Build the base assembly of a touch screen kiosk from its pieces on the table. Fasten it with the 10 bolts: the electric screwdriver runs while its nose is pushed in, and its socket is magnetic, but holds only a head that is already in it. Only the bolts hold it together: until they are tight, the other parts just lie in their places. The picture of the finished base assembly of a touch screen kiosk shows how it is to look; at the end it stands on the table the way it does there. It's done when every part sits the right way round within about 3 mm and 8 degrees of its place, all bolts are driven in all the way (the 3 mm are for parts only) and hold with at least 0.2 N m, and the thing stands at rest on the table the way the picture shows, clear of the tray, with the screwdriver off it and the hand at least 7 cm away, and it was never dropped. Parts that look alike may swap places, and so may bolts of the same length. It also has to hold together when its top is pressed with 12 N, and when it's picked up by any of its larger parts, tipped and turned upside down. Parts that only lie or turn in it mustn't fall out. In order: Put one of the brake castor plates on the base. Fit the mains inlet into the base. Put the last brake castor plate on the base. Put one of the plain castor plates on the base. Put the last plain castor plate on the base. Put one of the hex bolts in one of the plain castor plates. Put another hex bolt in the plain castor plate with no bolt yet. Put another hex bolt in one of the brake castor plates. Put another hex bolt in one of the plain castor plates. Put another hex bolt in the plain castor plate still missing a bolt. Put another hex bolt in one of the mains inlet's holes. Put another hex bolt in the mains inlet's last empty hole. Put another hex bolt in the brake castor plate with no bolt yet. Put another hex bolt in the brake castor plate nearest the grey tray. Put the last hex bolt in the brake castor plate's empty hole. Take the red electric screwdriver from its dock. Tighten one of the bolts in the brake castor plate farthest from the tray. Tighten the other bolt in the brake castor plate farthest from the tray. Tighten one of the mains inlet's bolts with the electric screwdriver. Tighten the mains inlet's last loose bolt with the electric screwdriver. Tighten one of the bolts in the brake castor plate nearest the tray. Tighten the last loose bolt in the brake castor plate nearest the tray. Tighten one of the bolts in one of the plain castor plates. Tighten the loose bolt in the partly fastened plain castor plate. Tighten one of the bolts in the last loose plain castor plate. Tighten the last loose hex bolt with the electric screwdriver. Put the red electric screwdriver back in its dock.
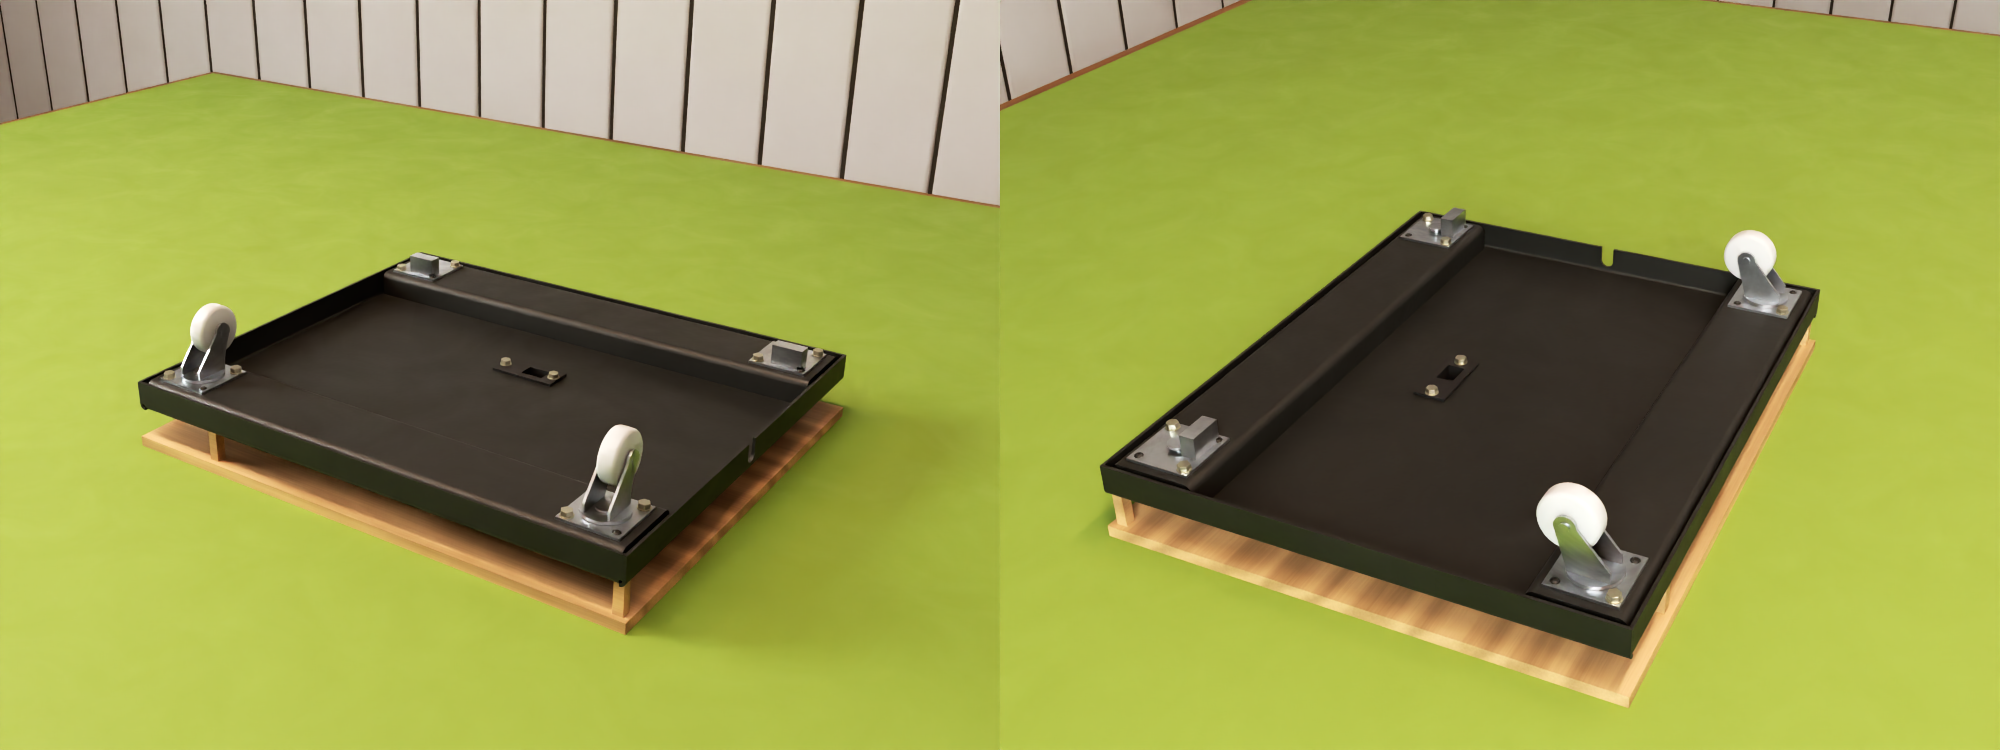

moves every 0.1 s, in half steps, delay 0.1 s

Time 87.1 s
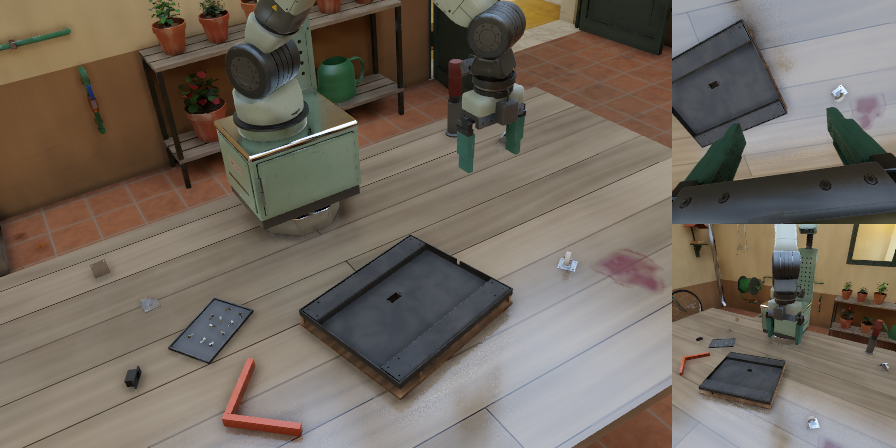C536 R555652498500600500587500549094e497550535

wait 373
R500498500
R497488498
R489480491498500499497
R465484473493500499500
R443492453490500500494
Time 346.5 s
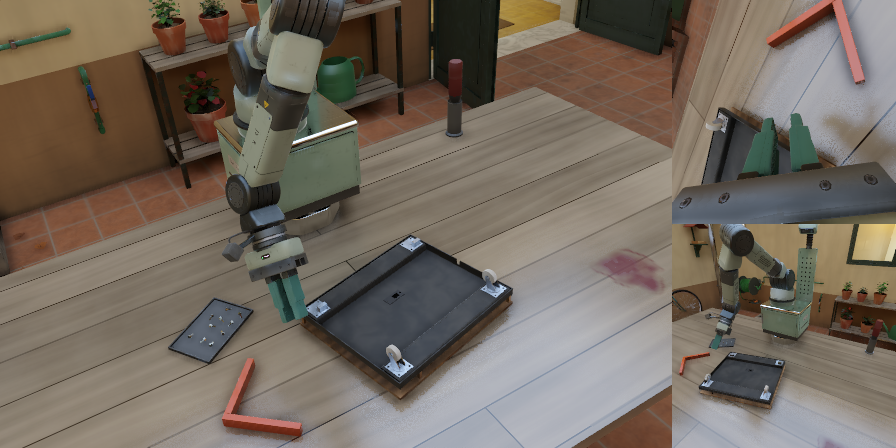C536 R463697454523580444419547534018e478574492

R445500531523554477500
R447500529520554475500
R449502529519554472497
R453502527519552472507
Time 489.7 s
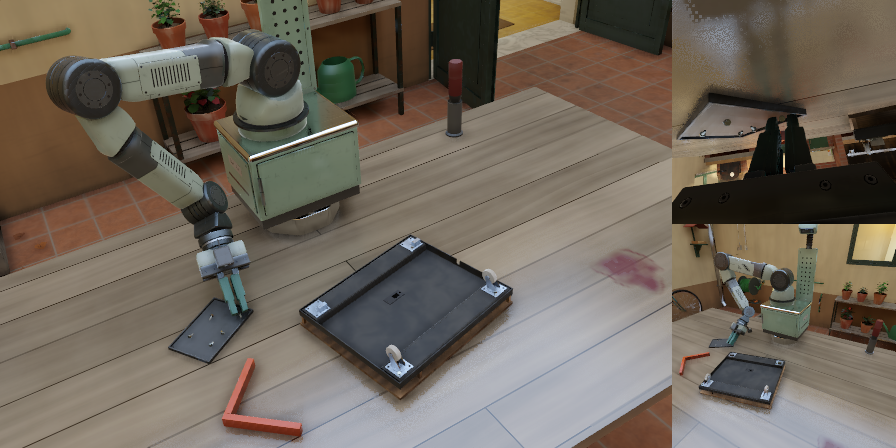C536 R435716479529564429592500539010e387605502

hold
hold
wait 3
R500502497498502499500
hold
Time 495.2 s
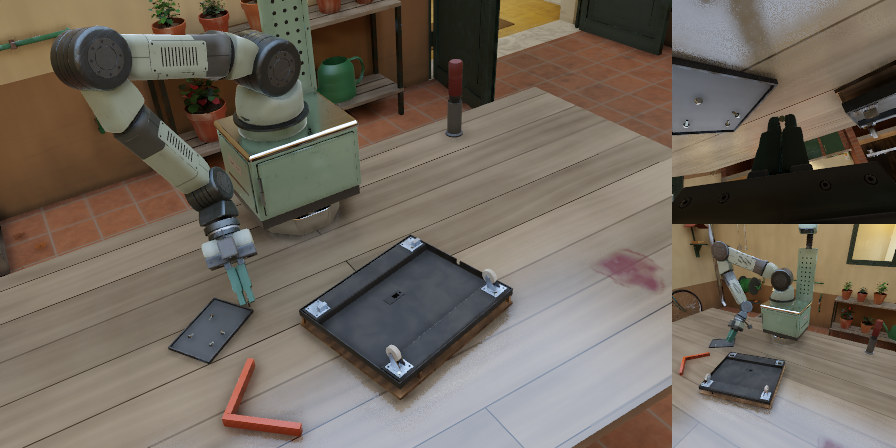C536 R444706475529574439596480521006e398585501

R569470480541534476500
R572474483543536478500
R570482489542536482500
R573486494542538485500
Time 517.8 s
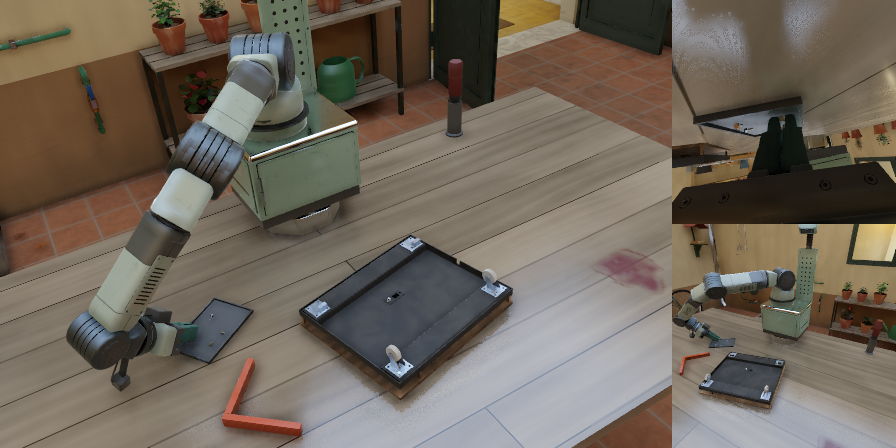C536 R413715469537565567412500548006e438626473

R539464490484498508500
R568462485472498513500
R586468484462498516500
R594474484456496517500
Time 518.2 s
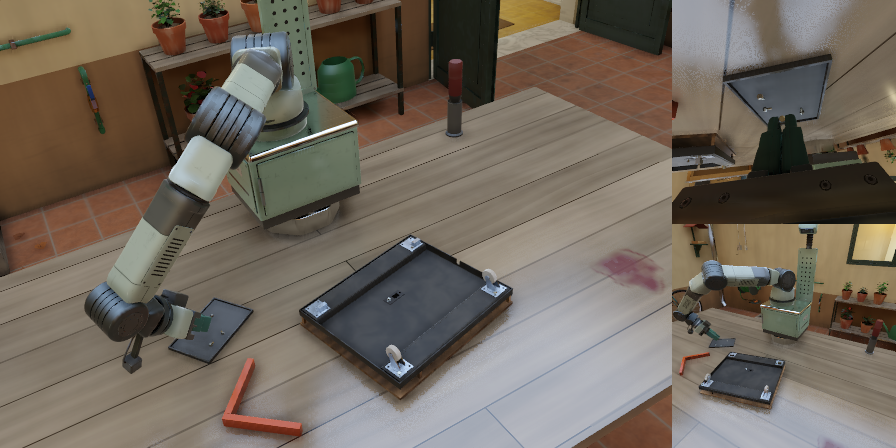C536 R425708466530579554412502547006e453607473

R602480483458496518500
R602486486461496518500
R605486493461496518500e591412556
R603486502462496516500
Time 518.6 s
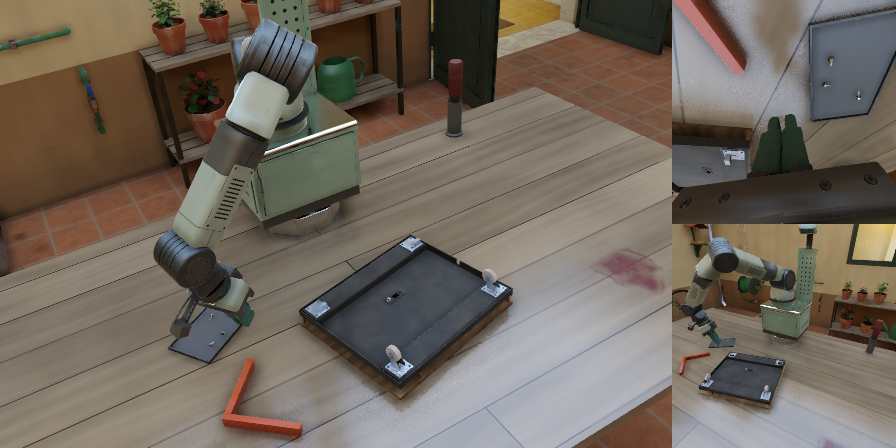C536 R444705463519593532410503544006e470592480

R604490510465496516500
R603494514468496515500
R602492516469496514500
R599490519472494513500
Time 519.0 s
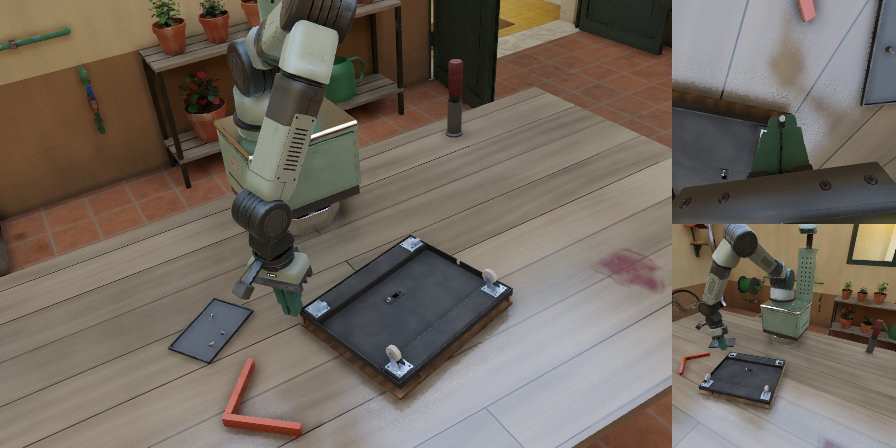C536 R466703465507599507409504540006e487577493

R602492526475494513500
R603496534476494512500
R598500541479496511500
R598502546480496510500
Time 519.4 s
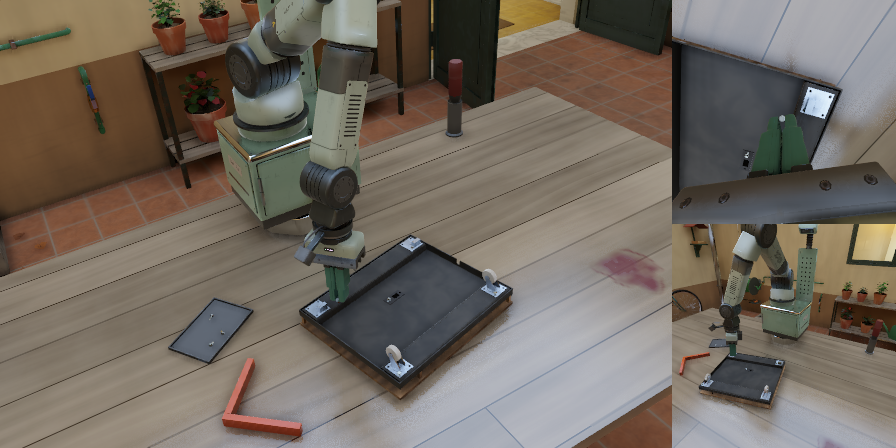C536 R490702472497599487407502536006e502569510

R593506550484494508500e567502570
R587510551487494507500
R583520552489494507500
R568528543493496505500
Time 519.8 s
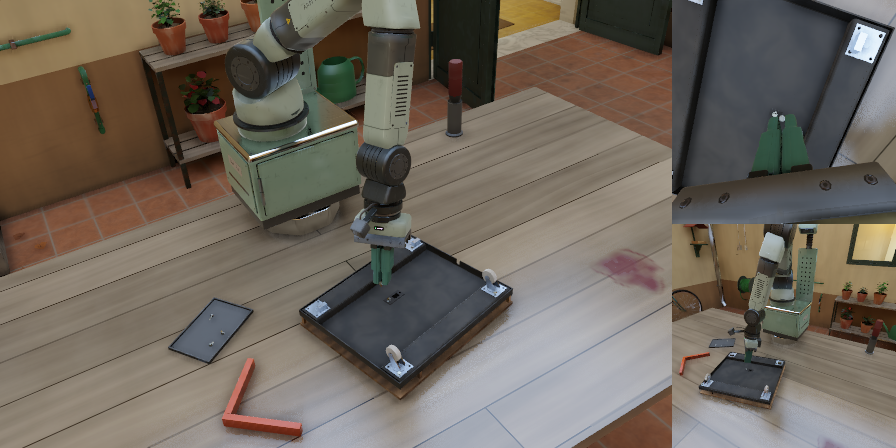C536 R509704483492597476405500532006e515570524

R541530522496498502500
R516526505e539534528
R504514498e523520516
hold
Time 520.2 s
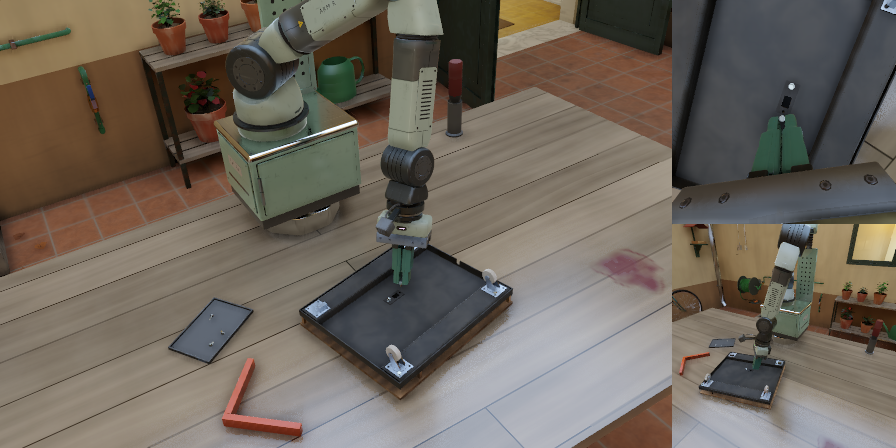C536 R514709485491596475405500531006e523576529

R500500500500498500500
hold
hold
hold
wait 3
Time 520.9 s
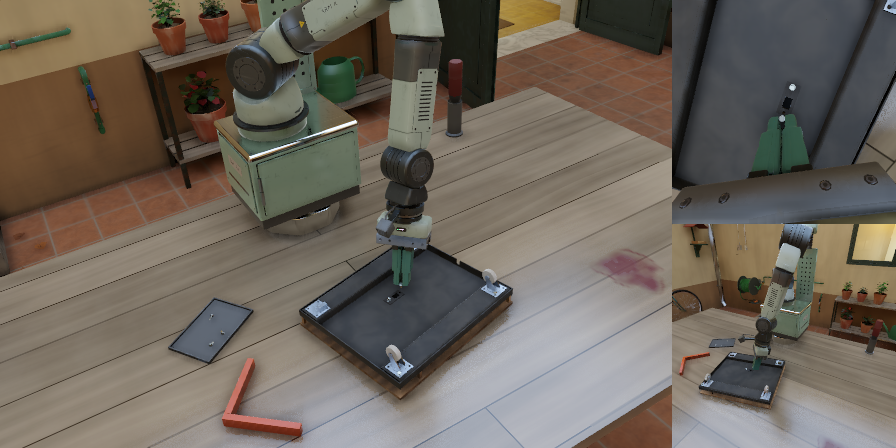C536 R514709485491596474405500530006e523577529

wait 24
R500502497
R498504496
R497504495
R498504496
R500504497
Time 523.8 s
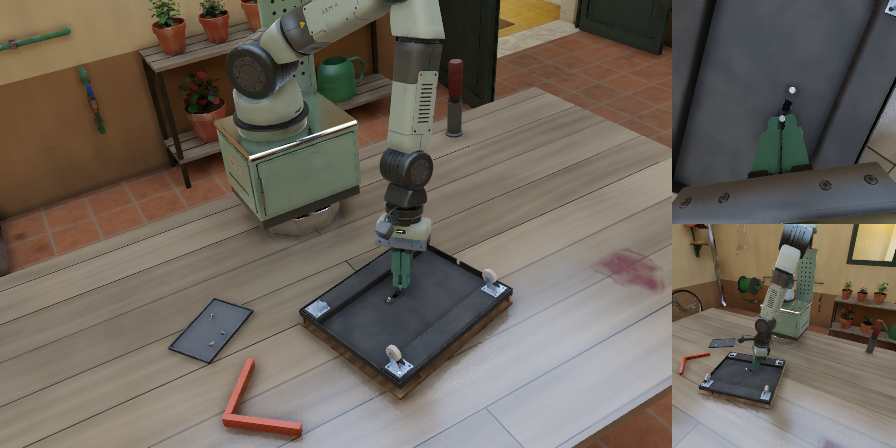C536 R514710484491596474405499530006e523578529

R498506499
hold
R500504500
R500504500
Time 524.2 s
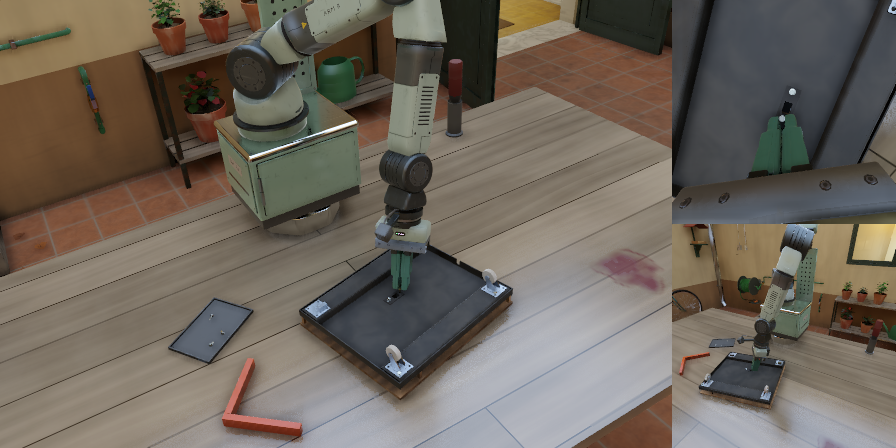C536 R514711484491596474405500530006e525579530

R500504500
R500504500
R500504500
hold
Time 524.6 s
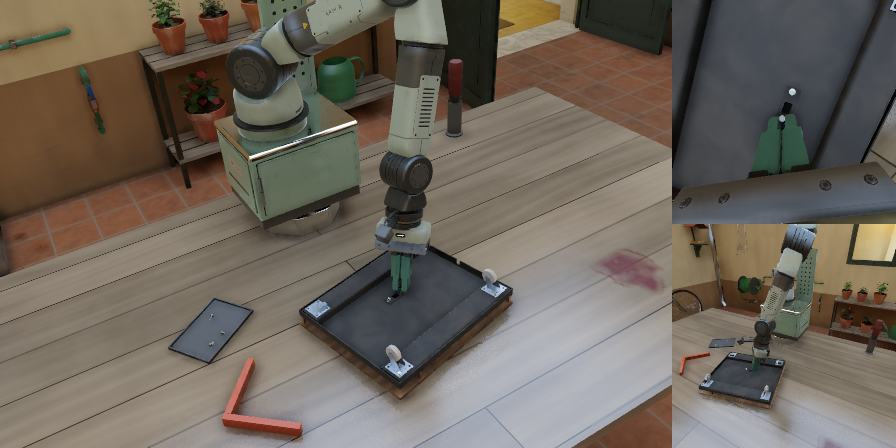C536 R513712484491596474405499530006e526580530

hold
hold
hold
Re490494484
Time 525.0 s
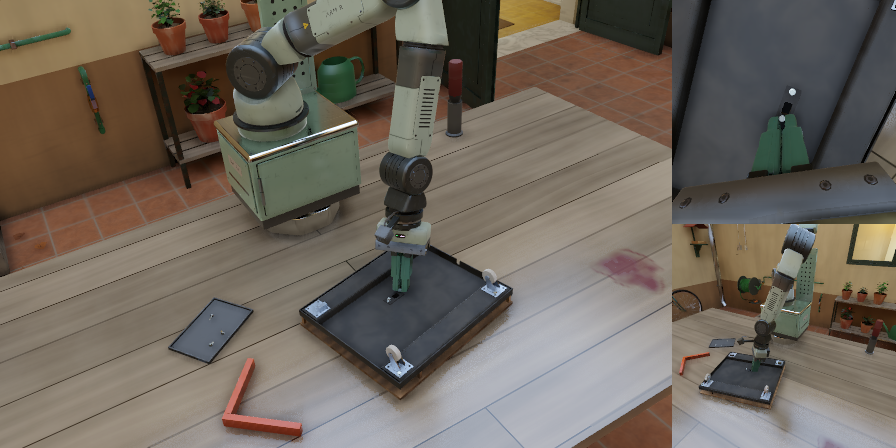C536 R513712484491596474405500530006e526581531

hold
hold
R500502500500500500514
R500502500500500500504
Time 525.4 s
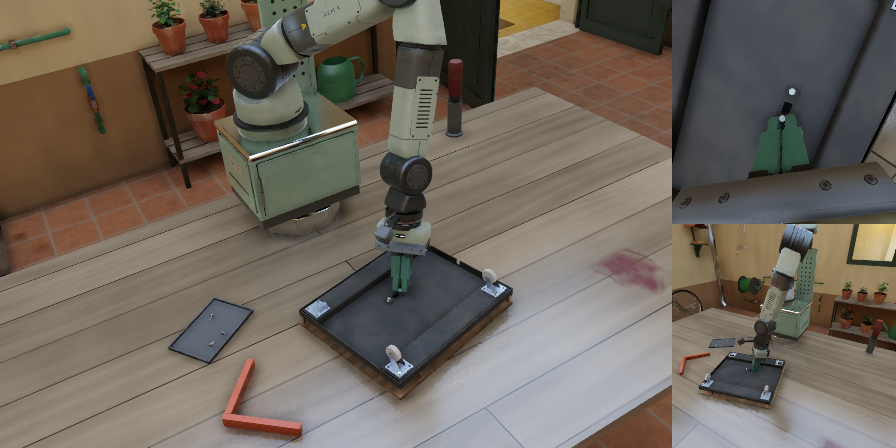C536 R513712484491596475405499530006e525580529

hold
hold
hold
hold
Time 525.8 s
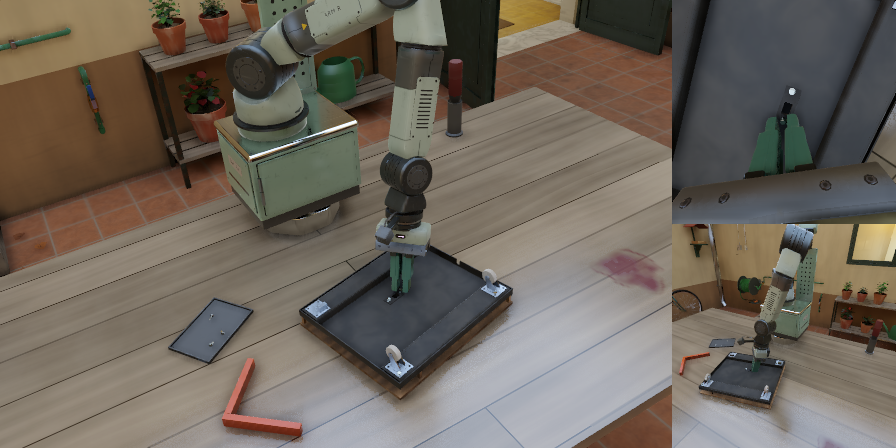C536 R513712484491596475405499530010e525580529

hold
hold
hold
hold
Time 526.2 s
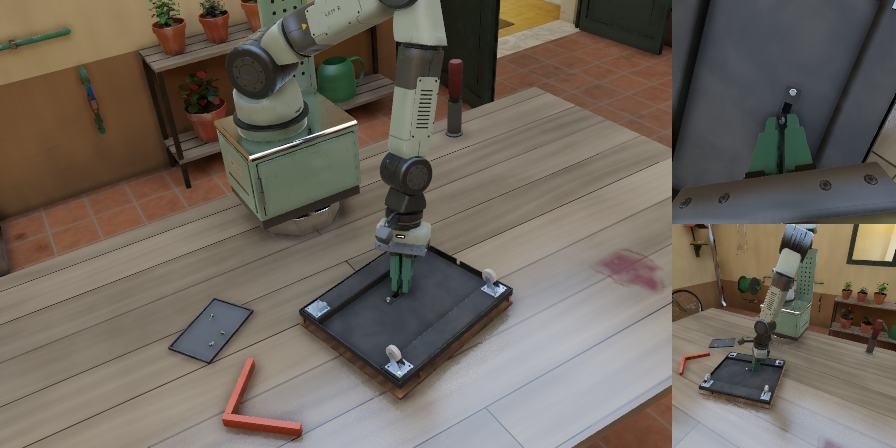C536 R513712484491596475405499530010e525580529

hold
hold
hold
hold
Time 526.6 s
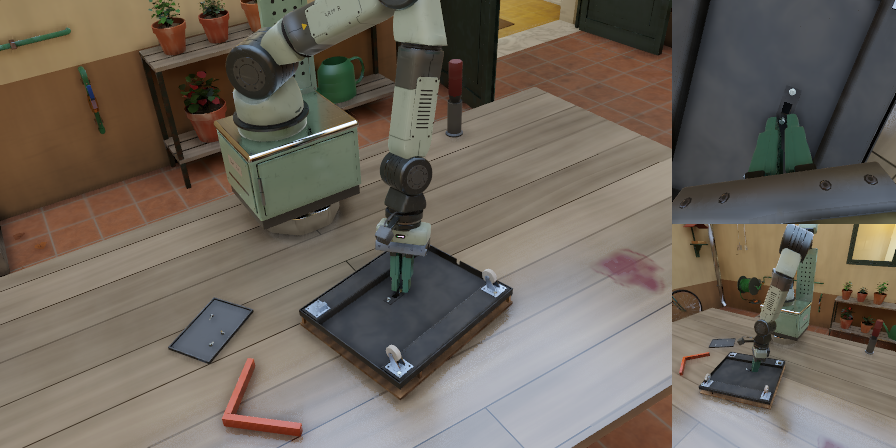C536 R513712484491596475405499530010e525580529

hold
hold
hold
hold
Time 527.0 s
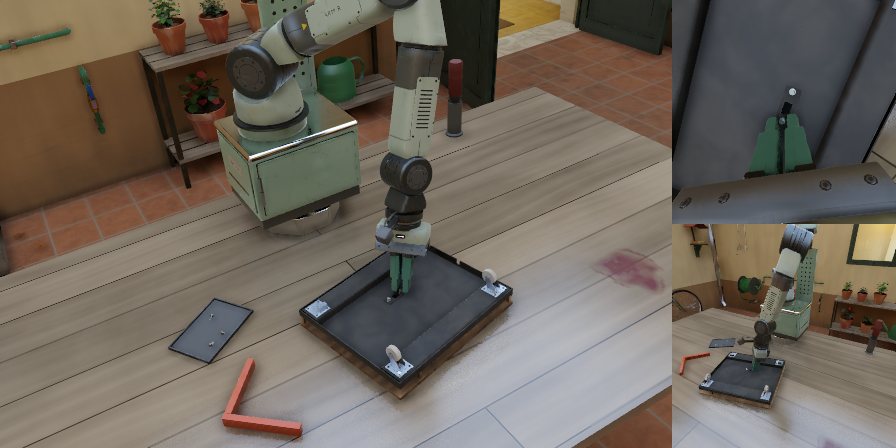C536 R513712484491596475405499530010e525580529

hold
hold
hold
hold
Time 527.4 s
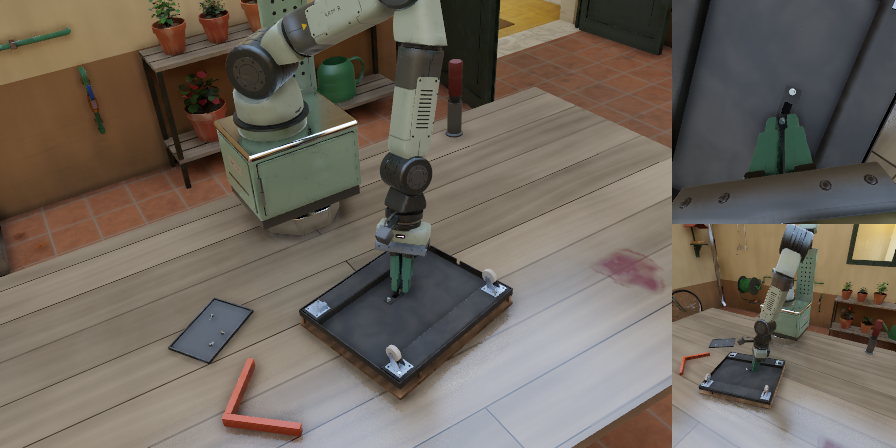C536 R513712484491596475405499530010e525580529

hold
hold
hold
hold
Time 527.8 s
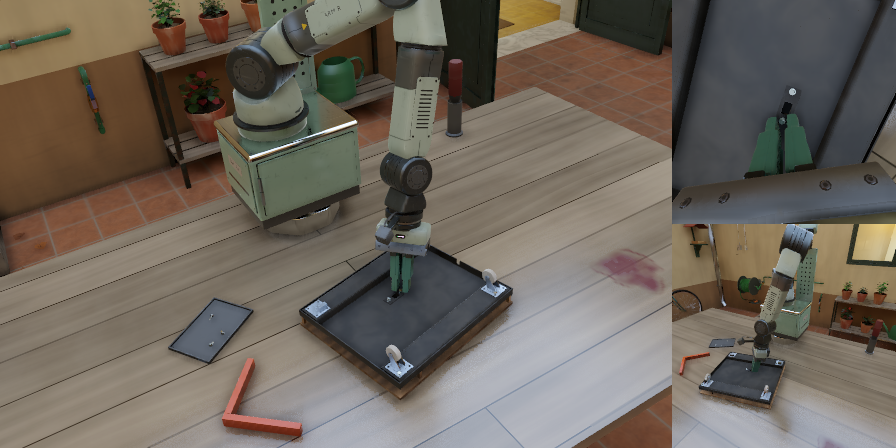C536 R513712484491596475405499530010e525580529

hold
hold
hold
hold
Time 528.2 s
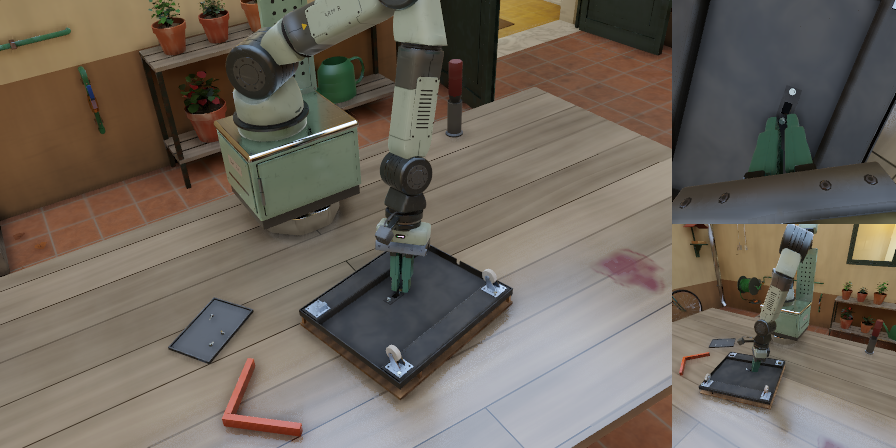C536 R513712484491596475405499530010e525580529

hold
hold
hold
hold
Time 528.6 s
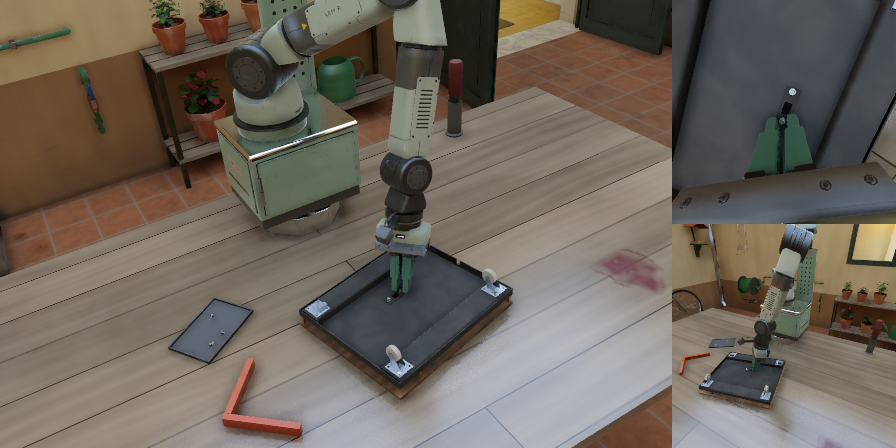C536 R513712484491596475405499530010e525580529

hold
hold
hold
hold
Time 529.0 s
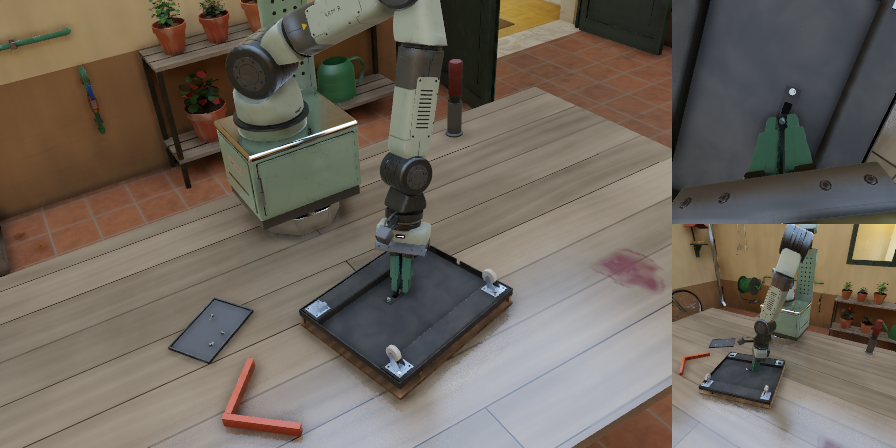C536 R513712484491596475405499530010e525580529

hold
hold
hold
hold
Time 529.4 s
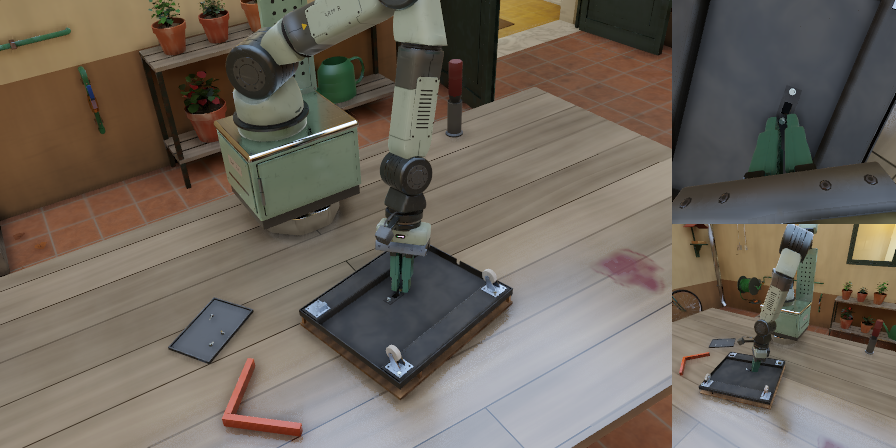C536 R513712484491596475405499530010e525580529

hold
hold
hold
hold
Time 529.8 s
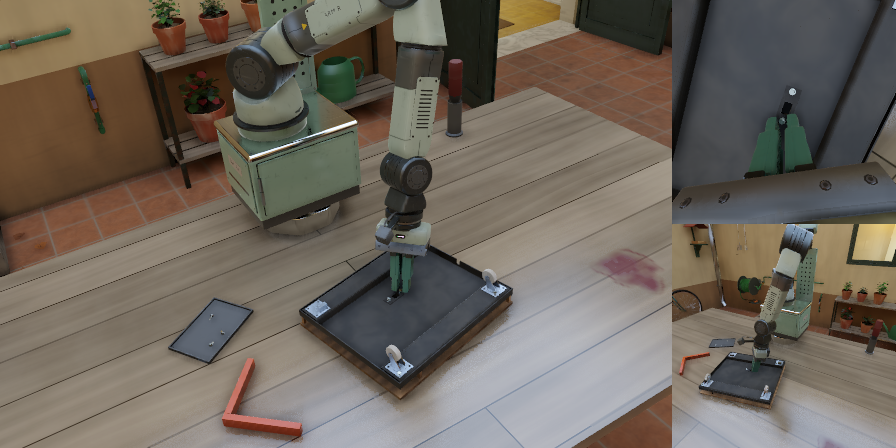C536 R513712484491596475405499530010e525580529

hold
hold
hold
hold
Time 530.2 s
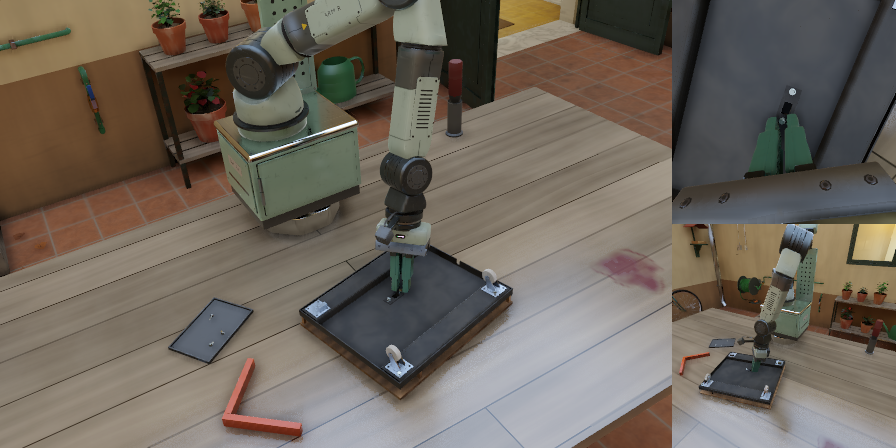C536 R513712484491596475405499530010e525580529

hold
hold
hold
hold
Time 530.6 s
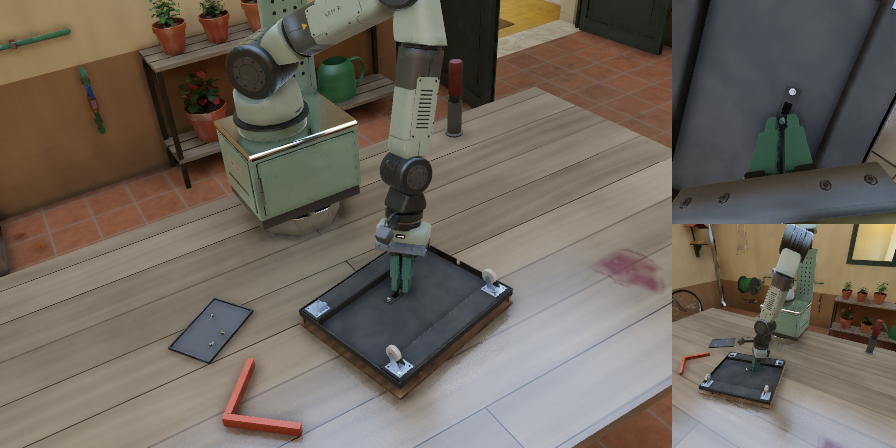C536 R513712484491596475405499530010e525580529

hold
hold
hold
hold
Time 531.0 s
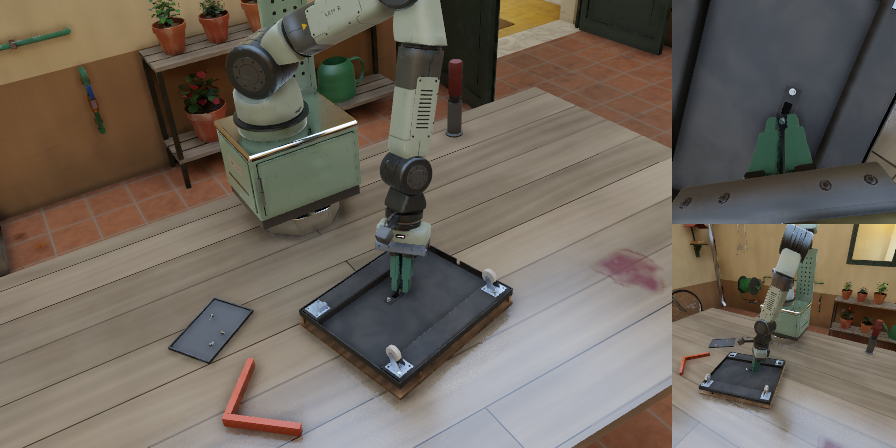C536 R513712484491596475405499530010e525580529

hold
hold
hold
hold
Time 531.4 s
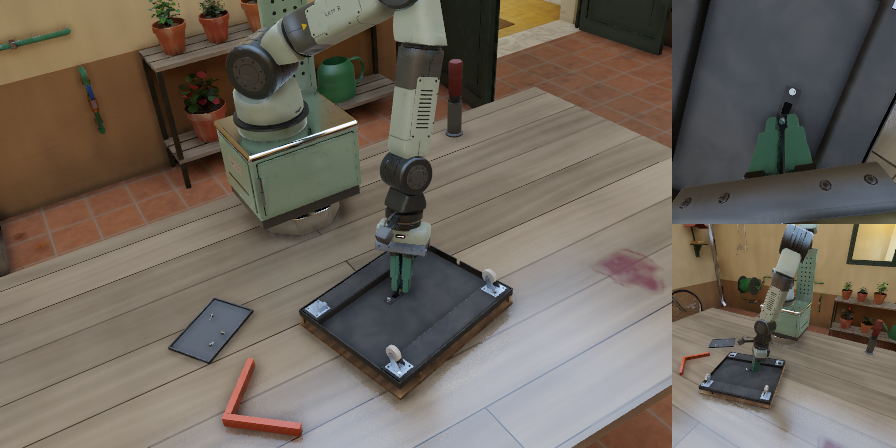C536 R513712484491596475405499530010e525580529

hold
hold
hold
hold
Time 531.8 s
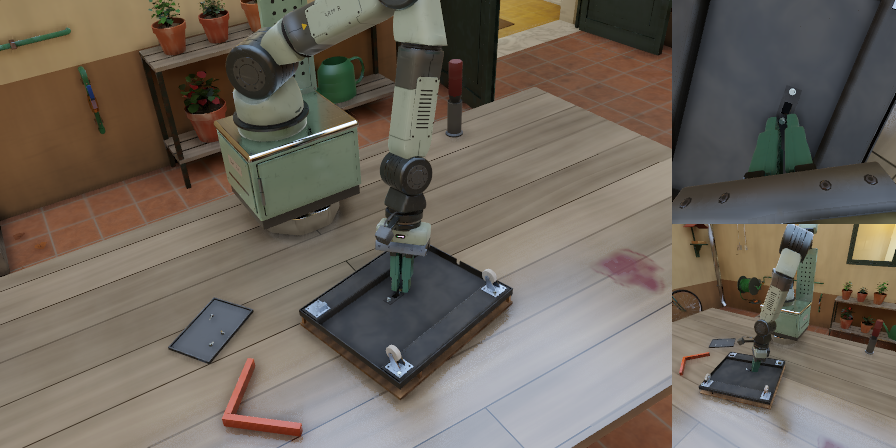C536 R513712484491596475405499530010e525580529

hold
hold
hold
hold
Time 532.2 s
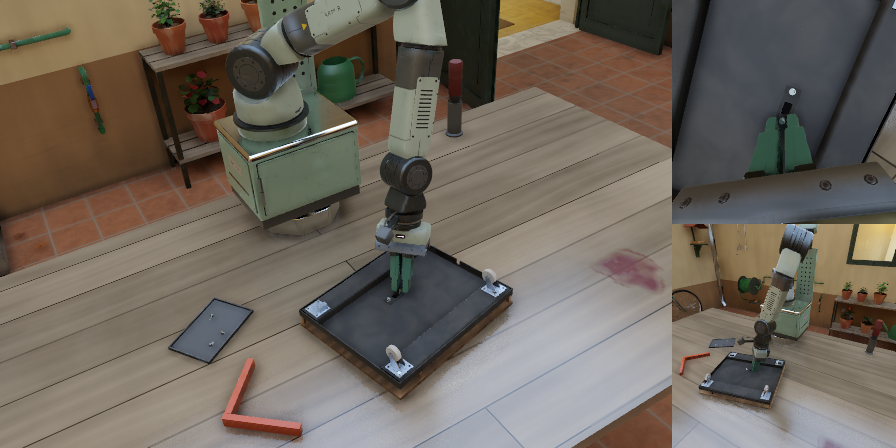C536 R513712484491596475405499530010e525580529

hold
hold
hold
hold
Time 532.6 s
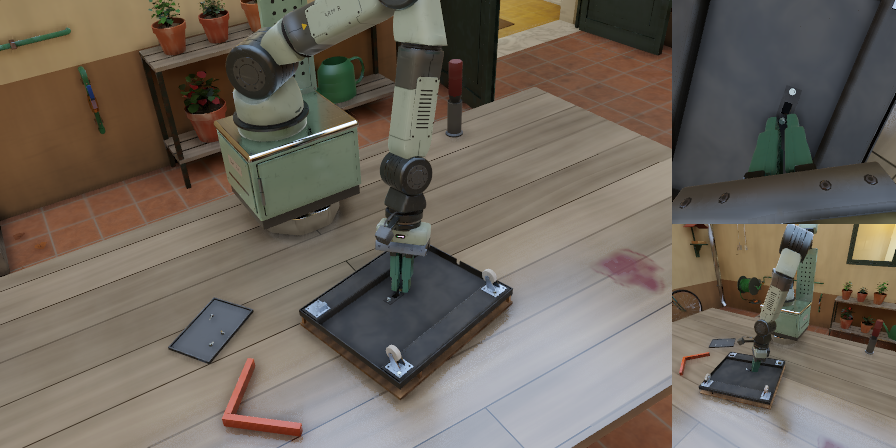C536 R513712484491596475405499530010e525580529

hold
hold
R500496500
R498486503502500497500
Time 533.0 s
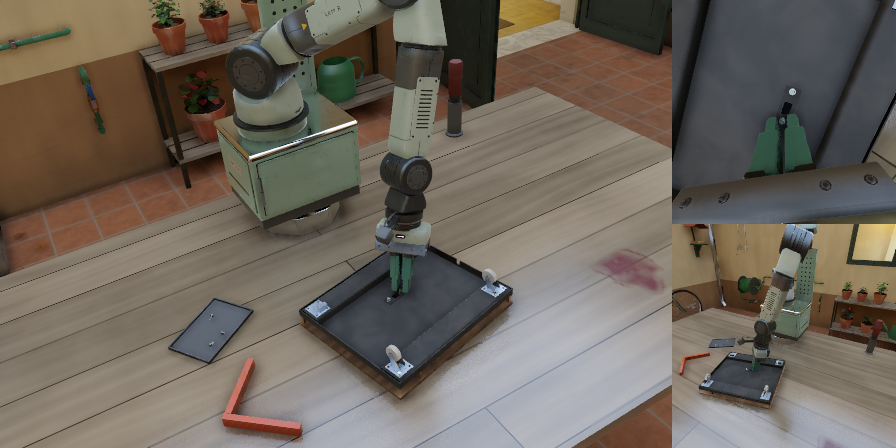C536 R513712484491596475405499530010e524580529

R487476500510500490500
R467472487522500479500e406450409
R449470471533498467500e385456390
R434470464541498461500e389478398
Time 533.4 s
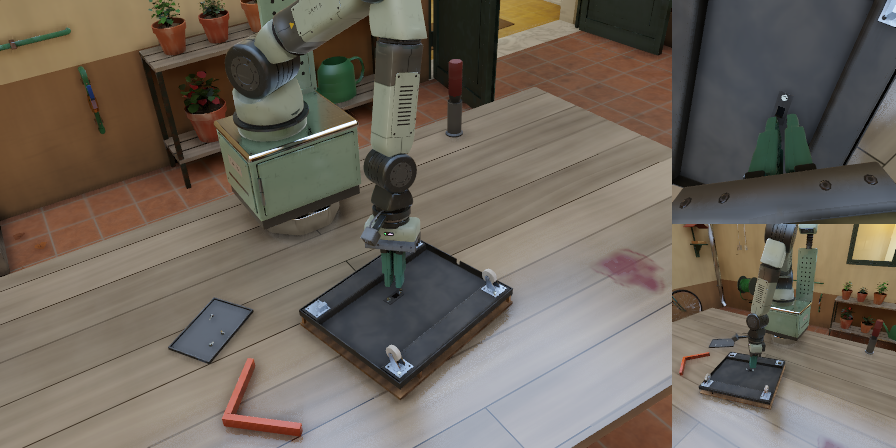C536 R508707482506599488405509530010e509571514

R423472465545496462500
R416474462544496466500
R414476461541498471500
R408480461537498476500
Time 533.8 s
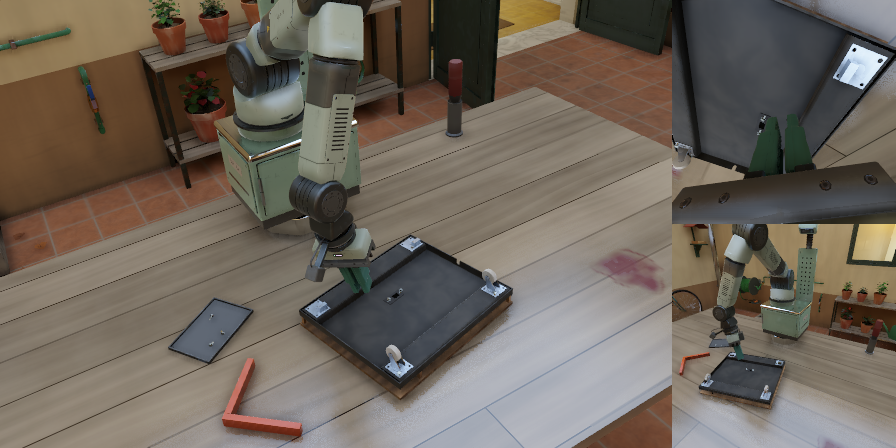C536 R491701474530593518409523533010e490574497

R405484466533498480500
R399488467528498487500
R399494470525498491500
R398500474522496497500
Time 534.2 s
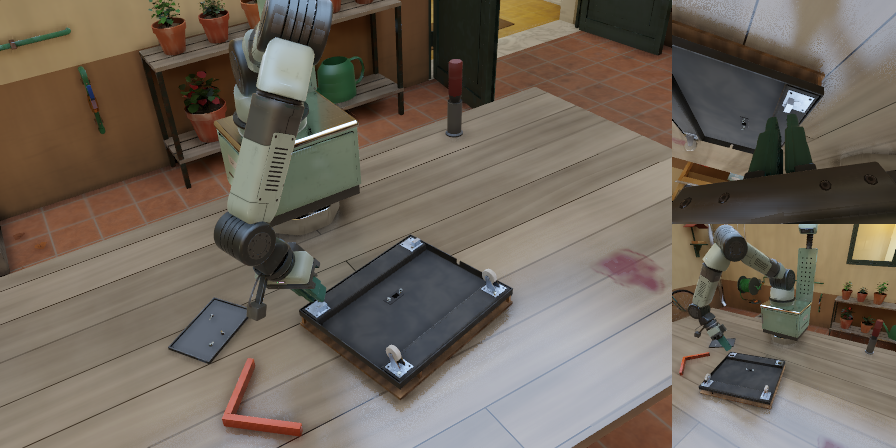C536 R470698467540584538411525537010e474584484

R398502478519496502500
R396504480514496508500
R394506483510496513500
R393510487508496516500
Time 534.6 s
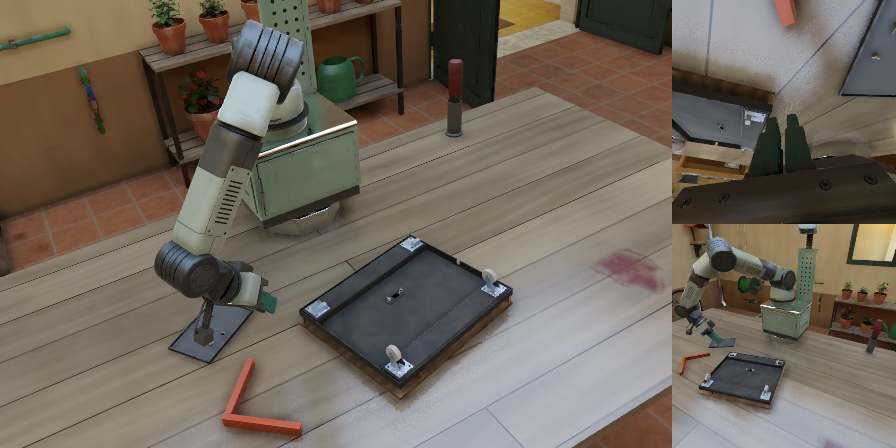C536 R447699463534580549409517537010e464594478

R395514489504496521500
R401518491501494521500
R417522493500494520500
R445522495499496514500
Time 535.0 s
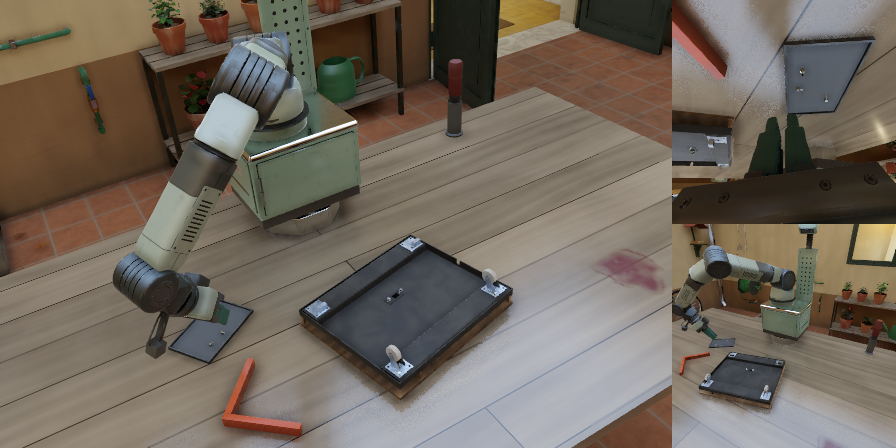C536 R428702461523583551406504534010e459599476

R475518496499498507500
R491510498
hold
hold
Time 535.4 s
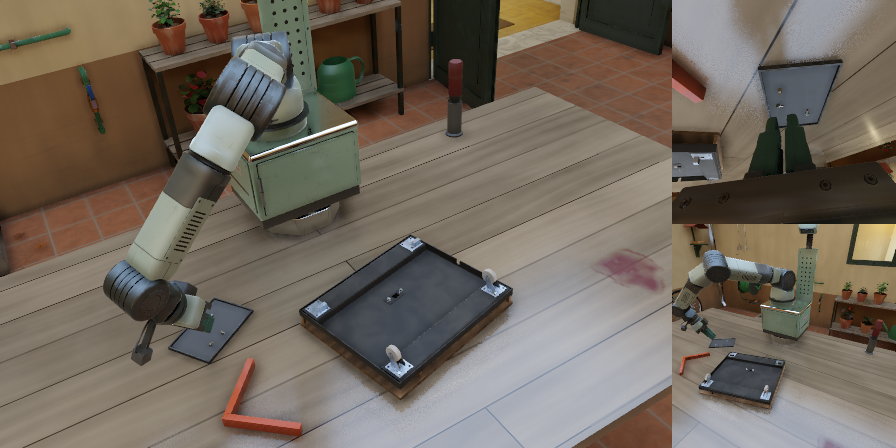C536 R423705461518584551406500533010e457603474

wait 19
R500502500
R500508503507500498500
R502518504517498495500
R501528506523498493500
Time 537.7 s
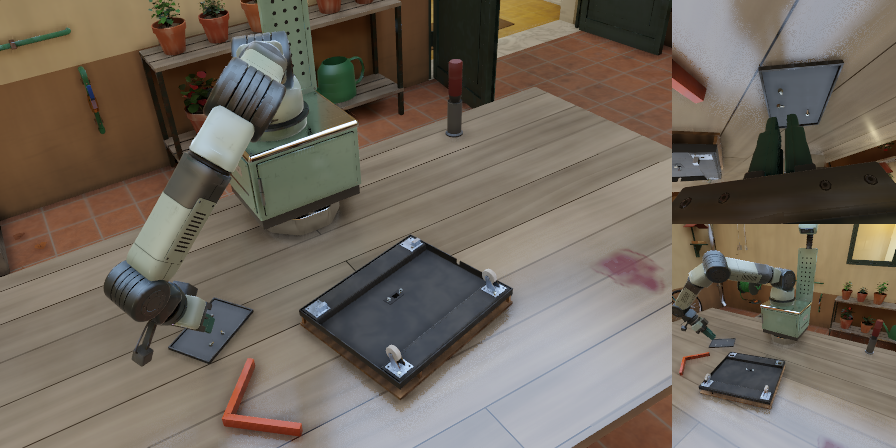C536 R423706461519582554406500533010e456607474

R501534506527500491500
R501536506529500489500
R501534506525500491500
R501528506515500494500
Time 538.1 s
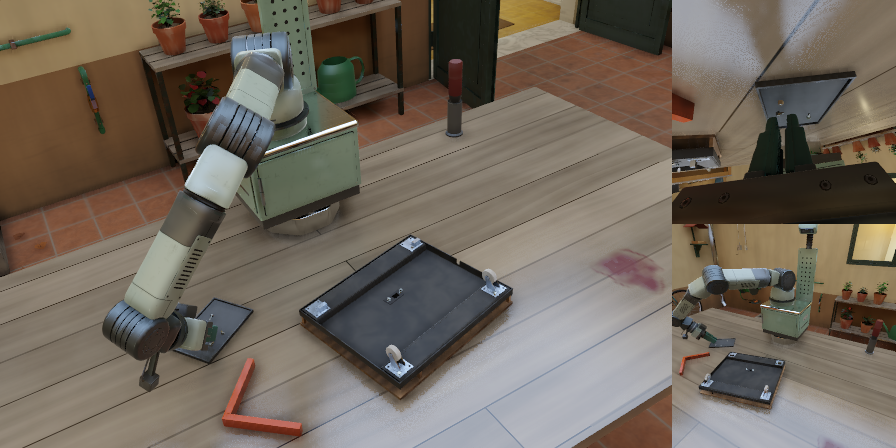C536 R423713462523568569405499532010e448624472

R500518503
R500508500
hold
hold
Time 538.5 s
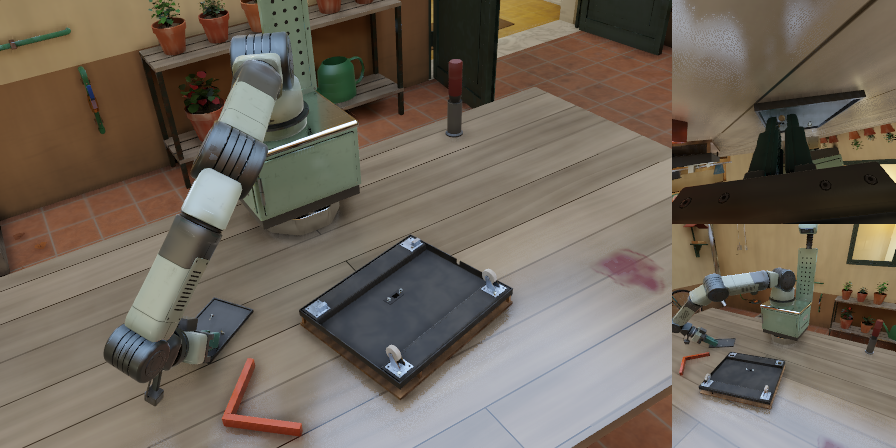C536 R424716462524565572405500532010e447628472

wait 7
R500500500502500501490
hold
hold
hold
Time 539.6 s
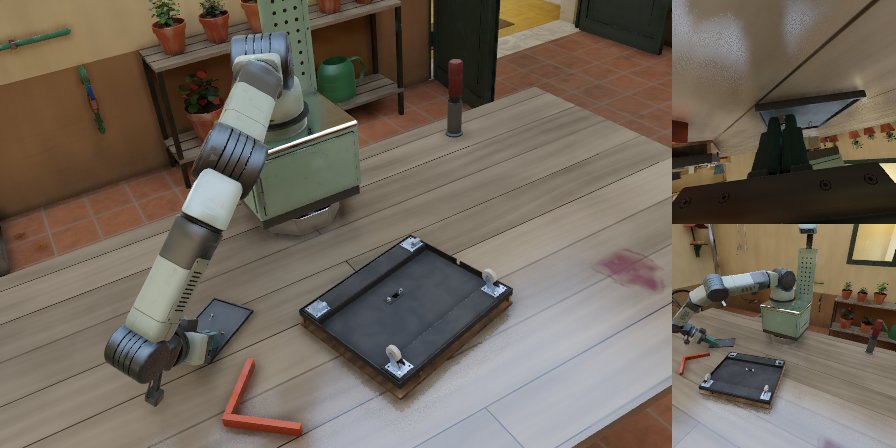C536 R424716462524565572405499532006e447628472

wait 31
R503490500498498499500
R504478501497496495500
R514468501490486484500
R527468501481474472500
